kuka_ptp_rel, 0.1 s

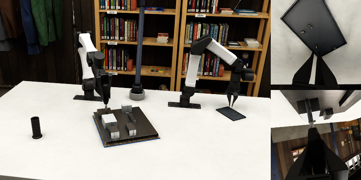R joints 31 -27 139 4 90 0, 359 -117 159, 77 47 -43, -52 85 0, 32. L joints -92 4 119 55 94 73, 81 571 37, -7 2 -100, -25 -97 0, 10. Camera 1689 208 791, -91 -12 -40, -14 99 2

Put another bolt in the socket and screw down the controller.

R: GRIP(22.4)
L: PTP_REL {A1 0.00, A2 0.09, A3 0.30, A4 -0.41, A5 0.12, A6 0.00}
